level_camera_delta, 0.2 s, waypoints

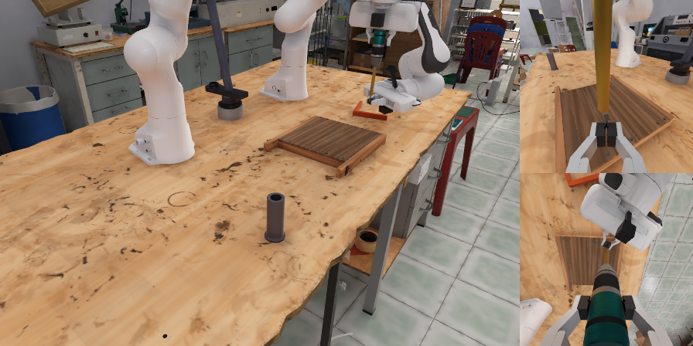R 367 232 1218, 0 100 0, 80 0 -59, 35. L 375 430 1223, -91 8 -40, -40 -1 92, 2. Camera 560, 0 50 87, 100 0 0

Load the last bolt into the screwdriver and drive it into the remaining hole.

R500499500500500500465 L501493497500500500501
